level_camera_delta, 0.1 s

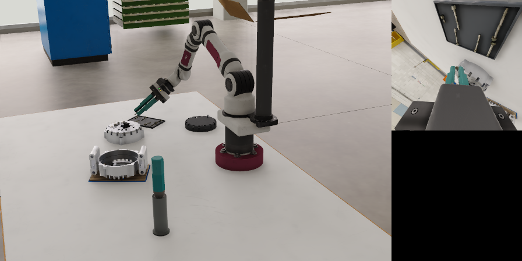R -255 729 2107, -77 60 -21, 59 54 -60, 8. Camera 1561, -1 36 93, 100 2 0

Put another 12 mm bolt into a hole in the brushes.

R499496493513486501492
